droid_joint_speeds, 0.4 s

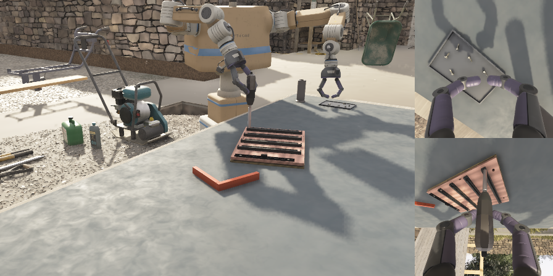R joints 104 29 -103 65 -52 4 16, 640 -231 928, 53 26 -81, -43 90 1, 22, tips 0 -18 145, 0 21 145. L joints 109 52 -124 112 -58 -6 -141, 406 336 793, 20 -7 -98, -30 -95 0, 10, tips 0 14 130, 0 -13 131. Torso joints 417. Base. Camera 1783 -871 1196, -87 37 -33, 39 92 0

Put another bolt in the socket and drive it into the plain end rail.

[0.00, 0.00, 0.00, 0.00, 0.00, 0.00, 0.00, 0.94, 0.000, 0.000, 0.000, 0.000, 0.000, 0.000, 0.00, 0.00, 0.00, 0.00, 0.00, 0.00, 0.00, 0.92, 0.000, 0.000, 0.000, 0.000, 0.000, 0.000, 0.000, 0.000, 0.000, 0.000]
